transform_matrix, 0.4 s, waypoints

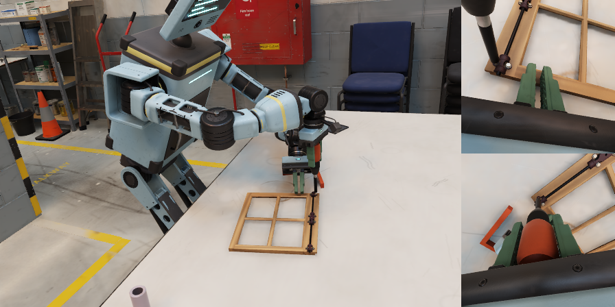R 596 -102 142, 0 0 -100, -20 -98 0, 38. L 539 -106 26, 23 -79 -56, -96 -28 0, 8. Base. Camera 908 -1286 755, -42 81 -42, 91 41 -11
right matrix: 0.980 -0.201 0.005 0.596 -0.201 -0.980 -0.001 -0.102 0.005 0.000 -1.000 0.142; gripper: 0.038
left matrix: 0.154 -0.961 0.229 0.539 -0.541 -0.276 -0.794 -0.106 0.827 -0.002 -0.563 0.026; gripper: 0.008
base: 0.000 0.000 0.000

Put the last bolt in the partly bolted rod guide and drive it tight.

right matrix: 0.980 -0.201 0.004 0.597 -0.201 -0.980 -0.001 -0.103 0.005 0.000 -1.000 0.144; gripper: 0.000
left matrix: 0.158 -0.961 0.225 0.538 -0.552 -0.275 -0.787 -0.105 0.818 0.000 -0.575 0.020; gripper: 0.009
